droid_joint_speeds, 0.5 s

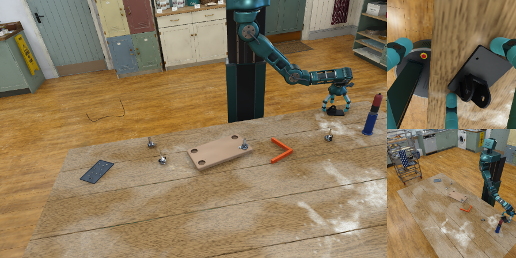R joints -91 37 56 40 -86 98, 2 508 16, 0 1 -100, 99 -13 0, 110, tips 0 -64 152, 55 32 152, -55 32 152. Torso joints 647. Base. Camera 1420 -88 870, -81 -15 -56, -10 99 -11

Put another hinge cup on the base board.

[0.05, -0.02, 0.31, 0.01, -0.25, 0.15, 0.21, 0.000, -0.004, 0.000, 0.002, 0.002, 0.000, -0.002, 0.001, 0.000, 0.000, 0.000, 0.000, 0.000]
